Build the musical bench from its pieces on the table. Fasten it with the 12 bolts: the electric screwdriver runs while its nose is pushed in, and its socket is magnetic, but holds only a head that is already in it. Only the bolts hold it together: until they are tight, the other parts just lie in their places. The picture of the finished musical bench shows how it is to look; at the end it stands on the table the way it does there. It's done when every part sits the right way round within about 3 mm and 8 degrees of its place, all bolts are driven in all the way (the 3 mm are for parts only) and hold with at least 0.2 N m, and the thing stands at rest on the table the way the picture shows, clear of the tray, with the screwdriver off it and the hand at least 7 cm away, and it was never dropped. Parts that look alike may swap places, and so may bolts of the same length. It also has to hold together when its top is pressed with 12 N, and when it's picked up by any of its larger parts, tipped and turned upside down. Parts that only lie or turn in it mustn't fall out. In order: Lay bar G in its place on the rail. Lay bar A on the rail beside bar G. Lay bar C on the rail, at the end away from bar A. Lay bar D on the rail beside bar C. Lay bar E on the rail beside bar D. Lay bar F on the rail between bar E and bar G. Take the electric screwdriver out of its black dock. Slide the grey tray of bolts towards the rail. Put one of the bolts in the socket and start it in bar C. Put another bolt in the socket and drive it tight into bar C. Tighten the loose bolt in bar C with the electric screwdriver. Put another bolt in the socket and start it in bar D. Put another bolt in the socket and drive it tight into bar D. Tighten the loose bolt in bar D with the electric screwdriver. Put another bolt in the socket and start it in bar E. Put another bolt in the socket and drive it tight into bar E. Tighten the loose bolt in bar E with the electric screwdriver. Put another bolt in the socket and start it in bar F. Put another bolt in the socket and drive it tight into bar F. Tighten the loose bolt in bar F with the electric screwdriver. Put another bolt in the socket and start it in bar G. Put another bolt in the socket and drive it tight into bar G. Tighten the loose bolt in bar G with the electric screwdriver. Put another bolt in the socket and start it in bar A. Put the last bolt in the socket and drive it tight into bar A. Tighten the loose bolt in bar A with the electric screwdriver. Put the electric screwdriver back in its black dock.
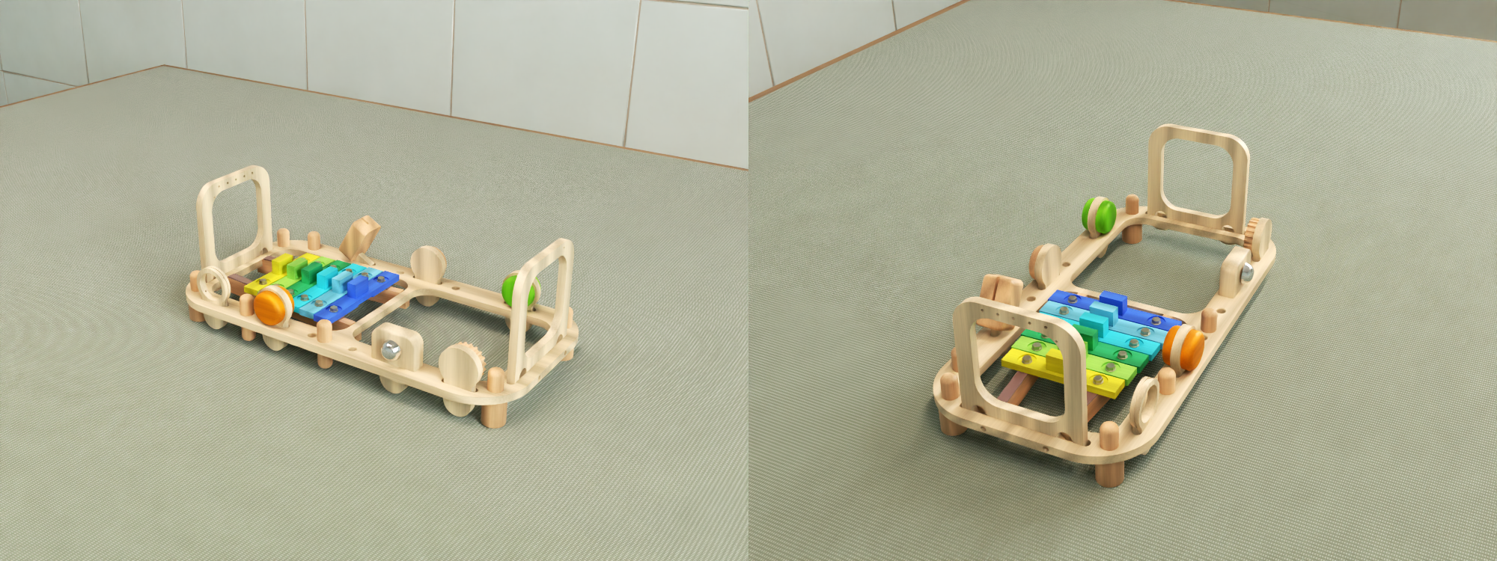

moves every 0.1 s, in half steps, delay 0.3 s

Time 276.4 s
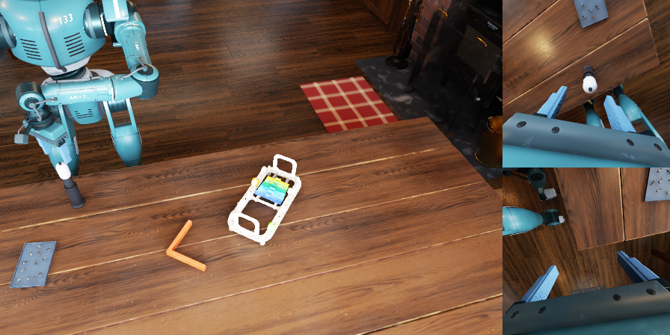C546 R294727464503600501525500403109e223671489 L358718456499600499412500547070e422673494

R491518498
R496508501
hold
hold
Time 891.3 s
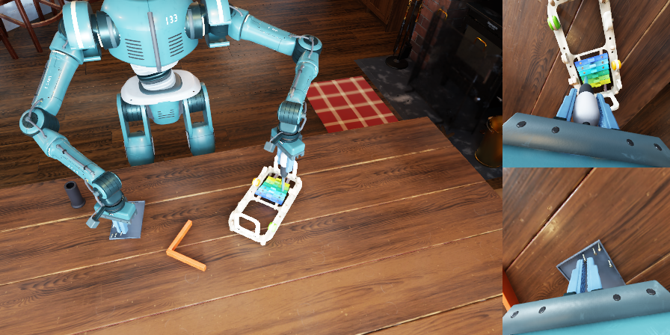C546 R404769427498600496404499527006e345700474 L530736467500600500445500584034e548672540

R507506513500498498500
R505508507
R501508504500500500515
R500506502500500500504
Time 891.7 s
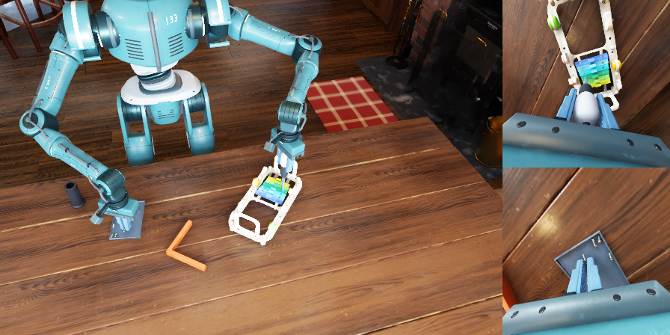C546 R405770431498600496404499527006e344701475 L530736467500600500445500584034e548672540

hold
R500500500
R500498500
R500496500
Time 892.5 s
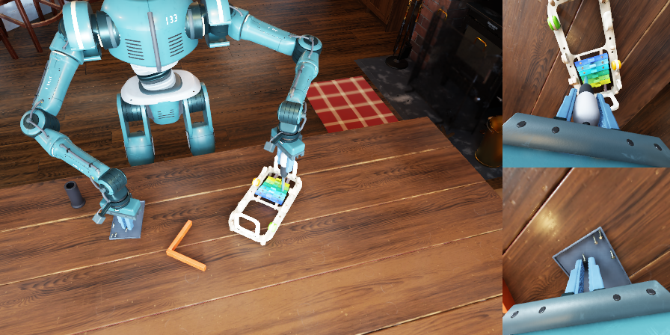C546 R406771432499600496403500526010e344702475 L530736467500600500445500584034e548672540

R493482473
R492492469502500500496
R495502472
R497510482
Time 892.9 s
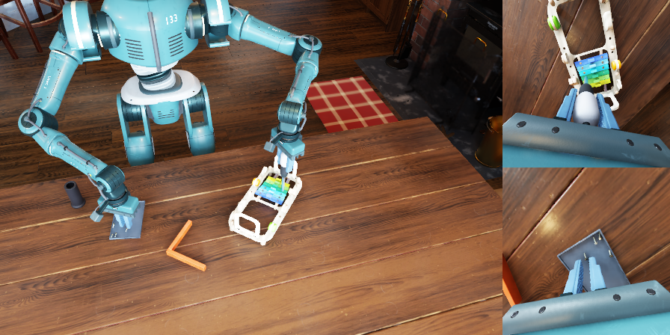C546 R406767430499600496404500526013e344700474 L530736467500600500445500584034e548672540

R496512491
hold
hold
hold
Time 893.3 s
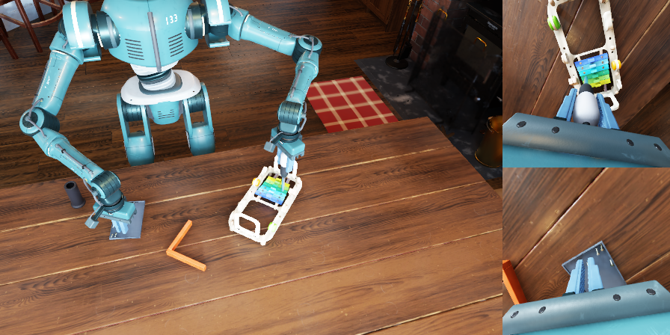C546 R404766425499600497404500526008e346699473 L530736467500600500445500584034e548672540

hold
hold
hold
hold
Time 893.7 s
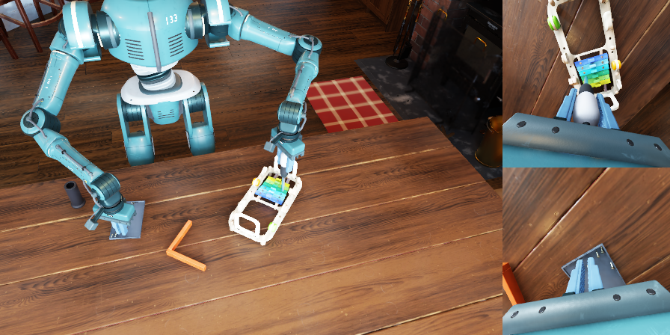C546 R404767425499600497404500526008e346699473 L530736467500600500445500584034e548672540

hold
hold
hold
hold
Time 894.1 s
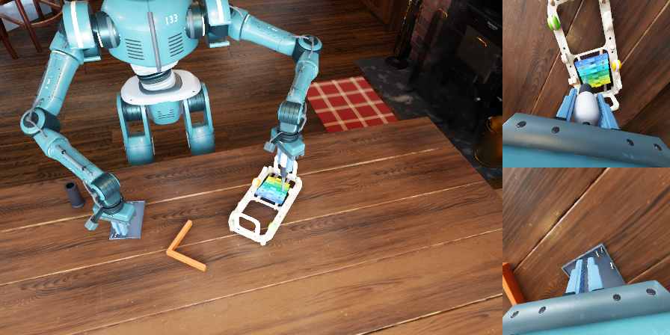C546 R404767425499600497404500526008e346699473 L530736467500600500445500584034e548672540

hold
hold
hold
hold
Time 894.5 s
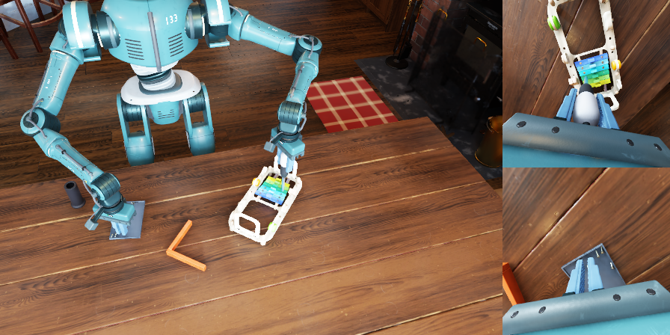C546 R404767425499600497404500526008e346699473 L530736467500600500445500584034e548672540

hold
hold
hold
hold
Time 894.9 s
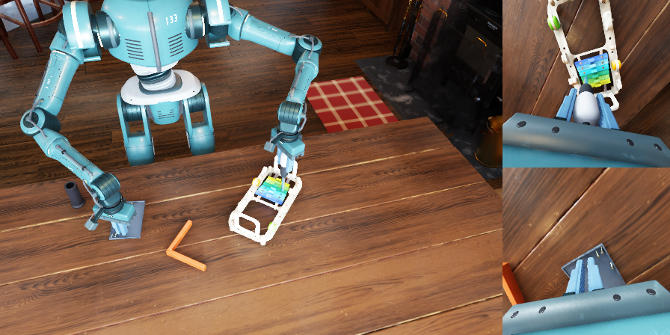C546 R404767425499600497404500526008e346699473 L530736467500600500445500584034e548672540

hold
hold
hold
hold
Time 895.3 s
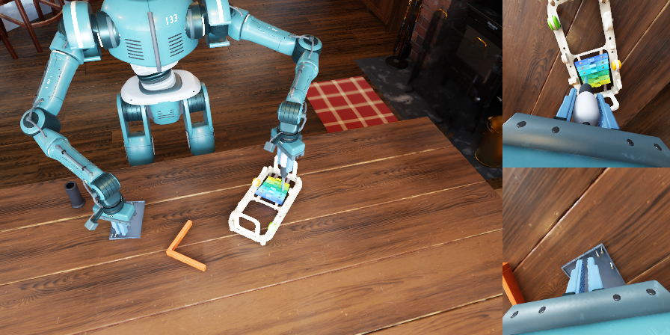C546 R404767425499600497404500526008e346699473 L530736467500600500445500584034e548672540

hold
hold
hold
hold
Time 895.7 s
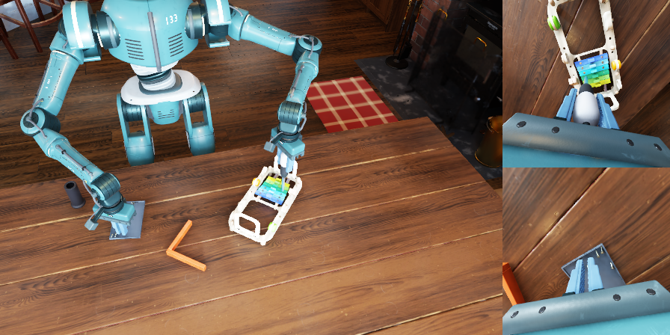C546 R404767425499600497404500526008e346699473 L530736467500600500445500584034e548672540

hold
hold
hold
hold
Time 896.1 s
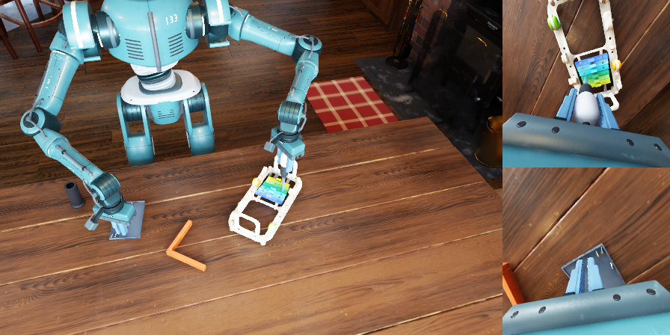C546 R404767425499600497404500526008e346699473 L530736467500600500445500584034e548672540

hold
hold
hold
hold
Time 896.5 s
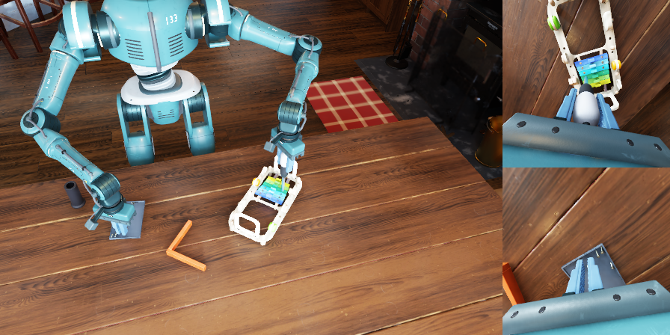C546 R404767425499600497404500526008e346699473 L530736467500600500445500584034e548672540

hold
hold
hold
hold
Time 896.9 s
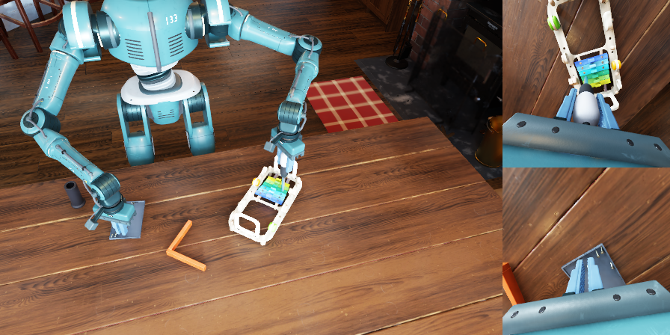C546 R404767425499600497404500526008e346699473 L530736467500600500445500584034e548672540

hold
hold
hold
R500502502500496500500
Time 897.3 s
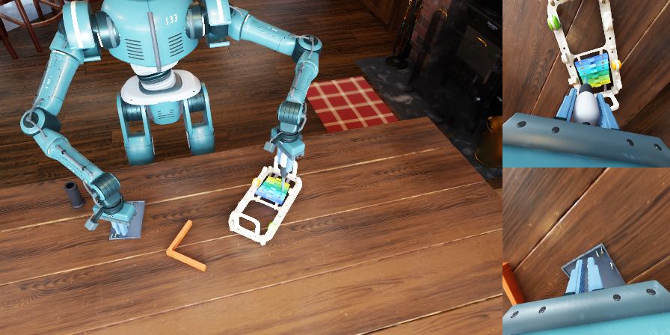C546 R404767425499600497404500526008e346699473 L530736467500600500445500584034e548672540

R501504506500488500500
R502508508500488500500
R502508508
R503508507
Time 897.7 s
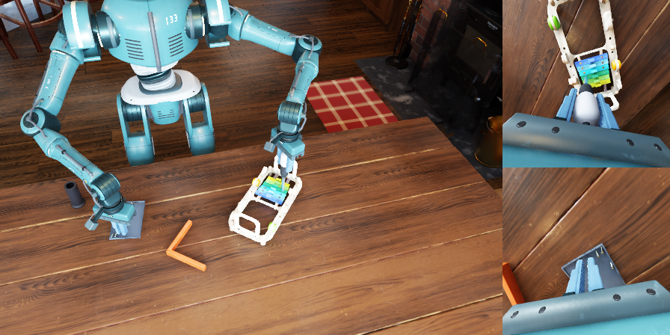C546 R404767425499600497403500525008e346699473 L530736467500600500445500584034e548672540

R503508507
R503508506
R500510502
R500512500
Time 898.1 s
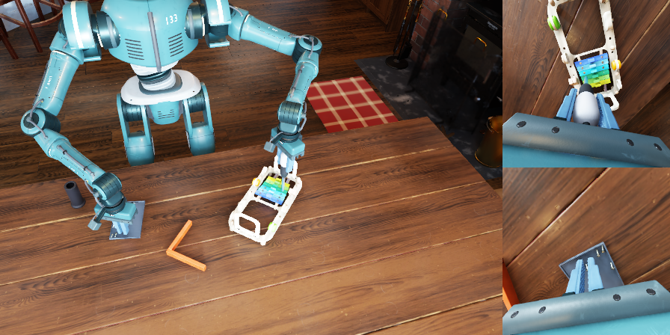C546 R405769426499600497402500520008e346700473 L530736467500600500445500584034e548672540

R500512500
R500510500
R500500500
hold
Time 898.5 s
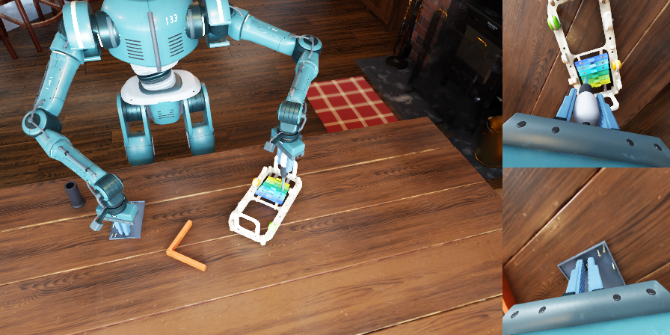C546 R405771427499600497402500520008e347701474 L530736467500600500445500584034e548672540

hold
hold
hold
hold
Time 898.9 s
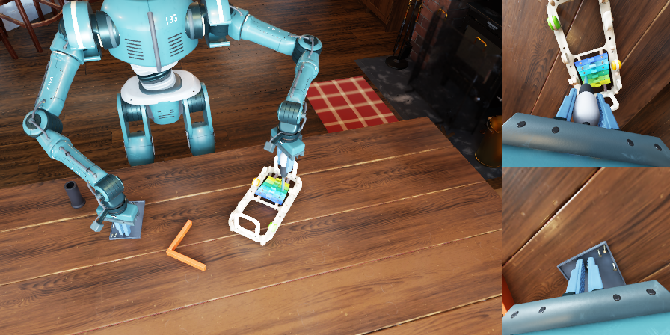C546 R405772427499600497402500520008e347701474 L530736467500600500445500584034e548672540

R500500500500500500492
hold
hold
hold
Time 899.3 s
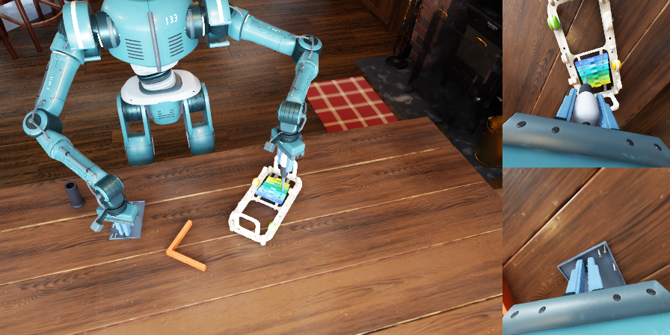C546 R405772427499600497402500520008e347701474 L530736467500600500445500584034e548672540

hold
R500496500
R498494500
R498488498
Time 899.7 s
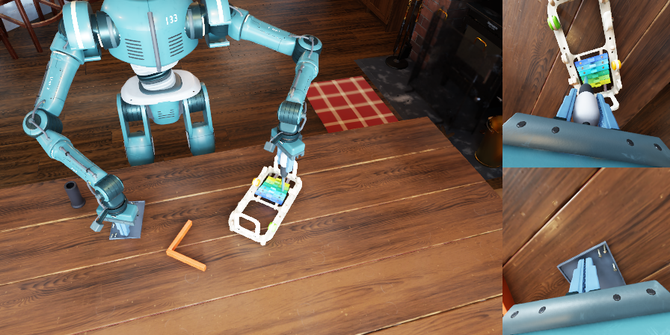C546 R405772427499600497402500520002e347701474 L530736467500600500445500584034e548672540

R498482500
R500484500
hold
hold
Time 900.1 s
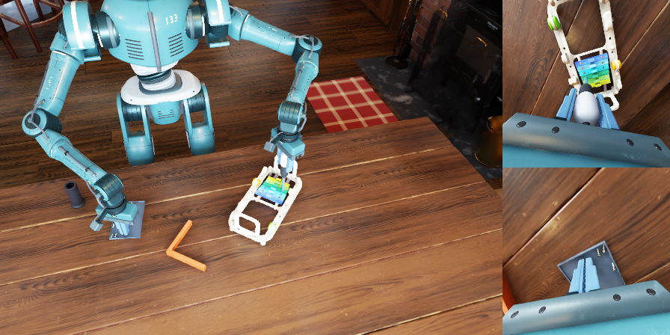C546 R405770427499600497402500520002e346701474 L530736467500600500445500584034e548672540

hold
hold
hold
hold
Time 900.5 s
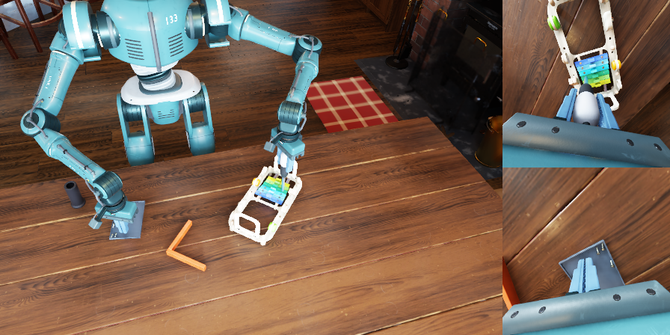C546 R405768427499600497402500520002e346700474 L530736467500600500445500584034e548672540

hold
hold
hold
hold
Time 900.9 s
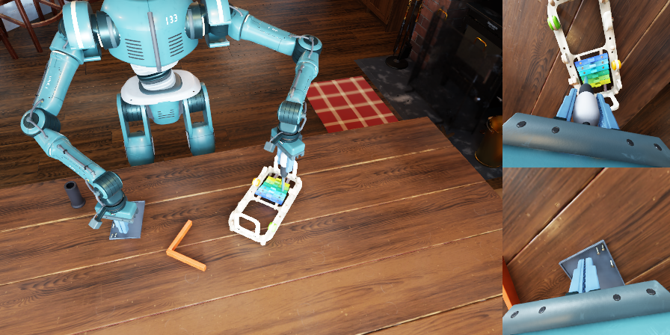C546 R405768427499600497402500520002e346700474 L530736467500600500445500584034e548672540

hold
hold
hold
hold
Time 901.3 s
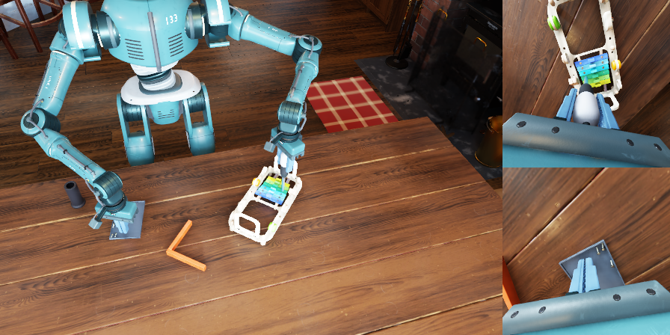C546 R405768427499600497402500520002e346700474 L530736467500600500445500584034e548672540

hold
hold
hold
hold
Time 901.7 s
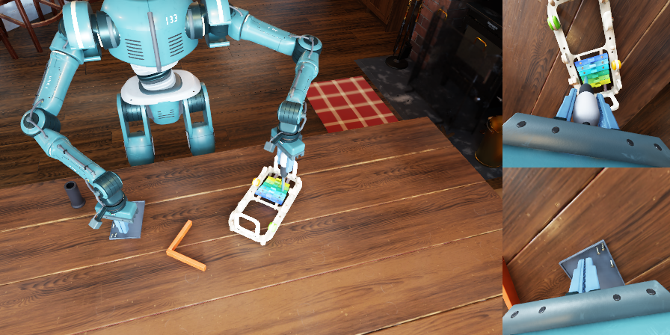C546 R405768427499600497402500520002e346700474 L530736467500600500445500584034e548672540

hold
hold
hold
hold
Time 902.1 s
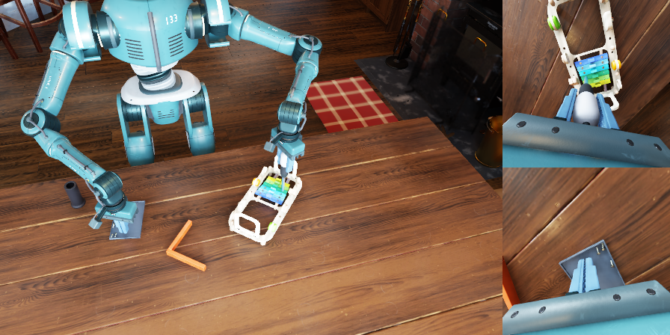C546 R405768427499600497402500520002e346700474 L530736467500600500445500584034e548672540

hold
hold
hold
hold
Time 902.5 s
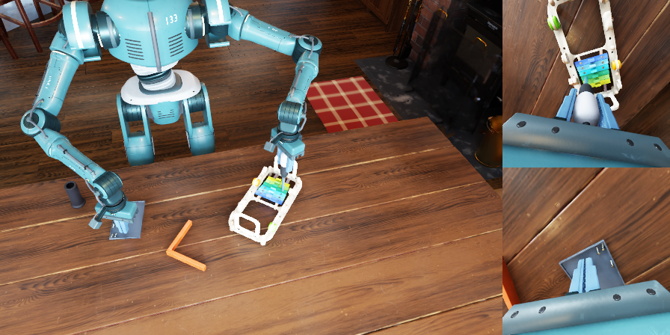C546 R405768427499600497402500520002e346700474 L530736467500600500445500584034e548672540

hold
hold
hold
hold
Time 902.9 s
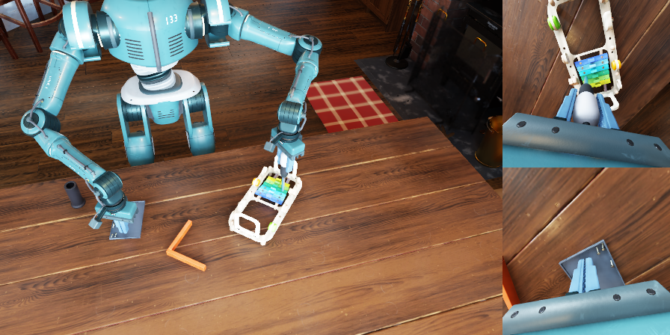C546 R405768427499600497402500520002e346700474 L530736467500600500445500584034e548672540

hold
hold
hold
hold
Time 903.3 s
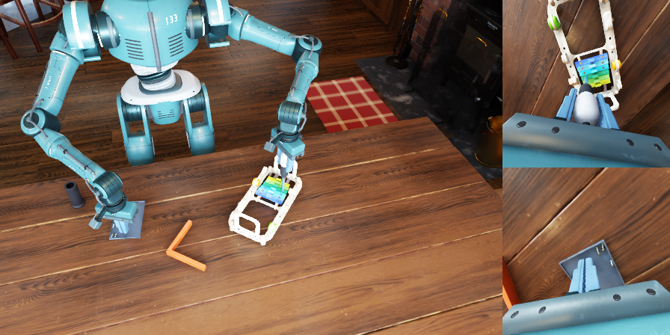C546 R405768427499600497402500520002e346700474 L530736467500600500445500584034e548672540

hold
hold
hold
hold
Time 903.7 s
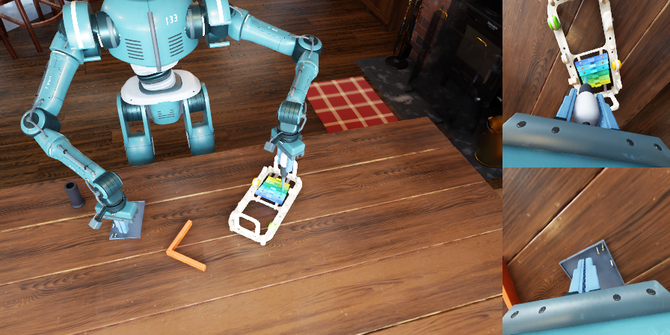C546 R405768427499600497402500520002e346700474 L530736467500600500445500584034e548672540

hold
hold
hold
hold
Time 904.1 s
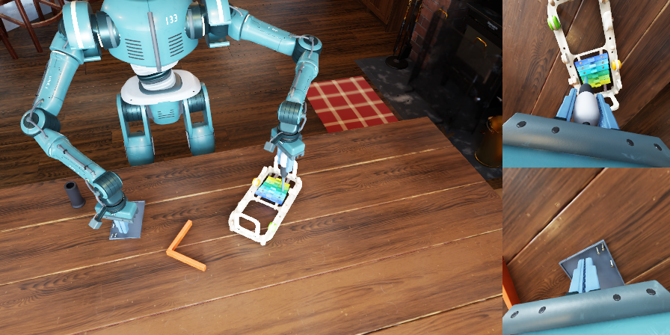C546 R405768427499600497402500520002e346700474 L530736467500600500445500584034e548672540

hold
hold
hold
hold
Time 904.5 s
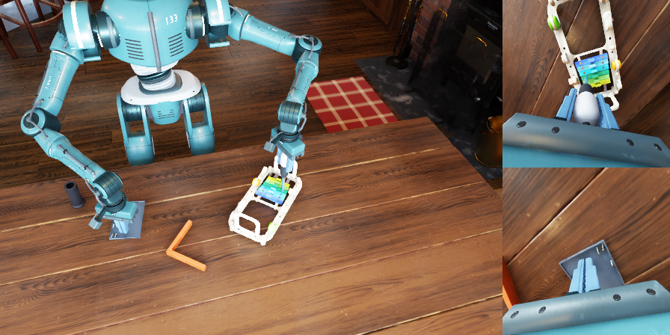C546 R405768427499600497402500520002e346700474 L530736467500600500445500584034e548672540

hold
hold
hold
hold
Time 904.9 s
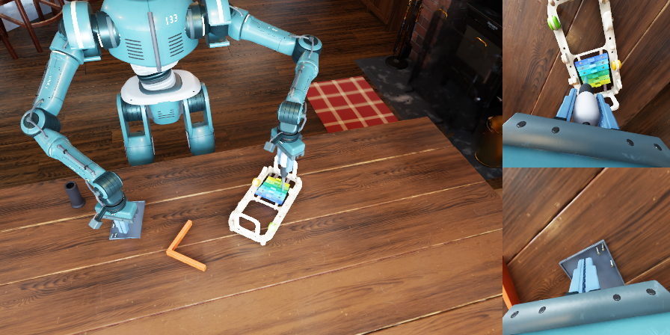C546 R405768427499600497402500520002e346700474 L530736467500600500445500584034e548672540

hold
hold
hold
hold
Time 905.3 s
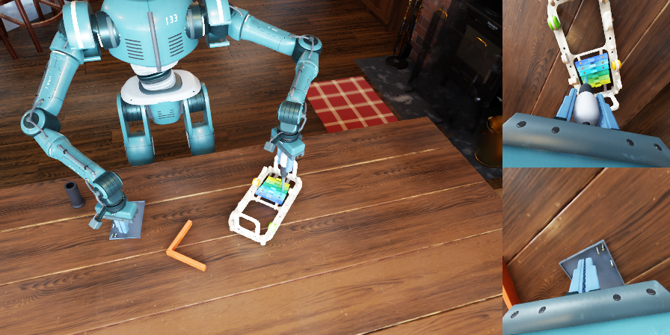C546 R405768427499600497402500520002e346700474 L530736467500600500445500584034e548672540

hold
hold
hold
hold
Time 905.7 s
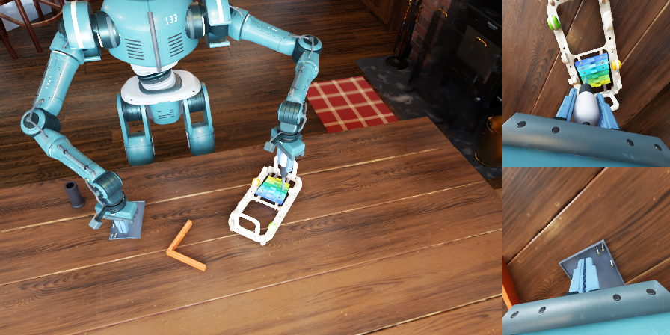C546 R405768427499600497402500520002e346700474 L530736467500600500445500584034e548672540

hold
hold
R500496500 L498498500500500498500
R500490502 L496500501499500496500
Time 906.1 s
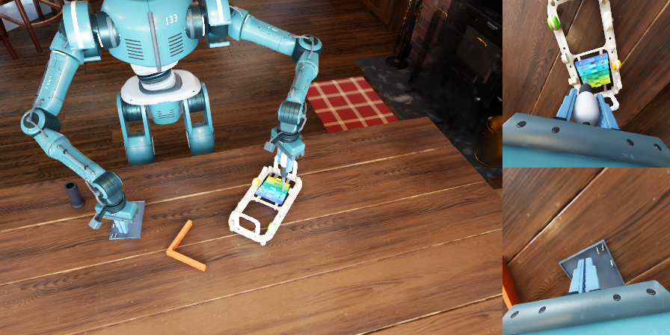C546 R405768427499600497402500520002e346700474 L530736467500600500445500584034e548672540

R505482507508506498500 L488502500500500490500
R511478514516514497500 L480502500501500484500
R524478528531528490500 L471506499501500475500
R539480543546540485500 L464508501500500469500
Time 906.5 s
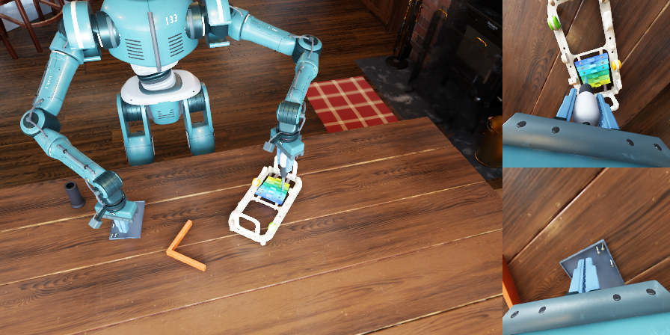C546 R405768427499600497402500520002e345700474 L529736467501600500445501584034e548672540

R554484559558550475500 L463510499502500467500
R570488568562558464500 L463510499502500467500
R581486572562562453500 L469508496503500471500
R587482571559562448500 L471504497501500475500
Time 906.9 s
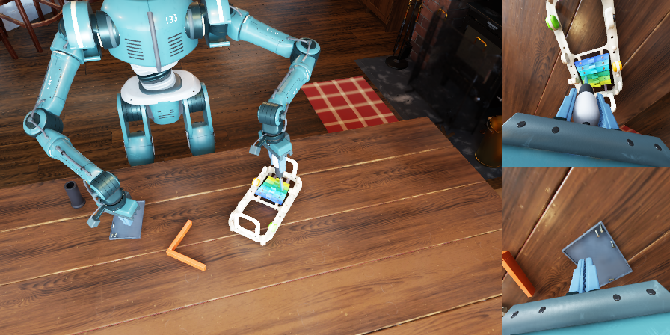C546 R409763432507598517408500538002e349700473 L524736467520598500446511584034e545673535

R588480569554560441500e475566572 L480492500499500486500
R585482563545560436500 L484478501498500492500
R580482554533554441500 L488462500500500500500
R574484545523544449500 L487446498501500506500
